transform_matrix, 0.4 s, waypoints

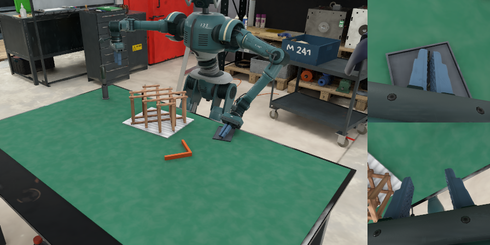R 441 -340 280, 1 0 -100, -35 -94 0, 46. L 386 398 18, 81 -6 -59, -8 -100 -1, 7. Base. Camera 1646 1192 821, -69 -58 -44, -64 76 1
right matrix: 0.937 -0.351 0.008 0.441 -0.351 -0.937 -0.002 -0.340 0.008 0.000 -1.000 0.280; gripper: 0.046
left matrix: 0.585 -0.076 0.807 0.386 -0.050 -0.997 -0.057 0.398 0.809 -0.007 -0.587 0.018; gripper: 0.007
base: 0.000 0.000 0.000

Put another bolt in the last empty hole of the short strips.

right matrix: 0.936 -0.351 0.008 0.441 -0.351 -0.936 -0.003 -0.340 0.008 0.000 -1.000 0.280
left matrix: 0.587 -0.075 0.806 0.386 -0.050 -0.997 -0.056 0.399 0.808 -0.007 -0.589 0.020; gripper: 0.000
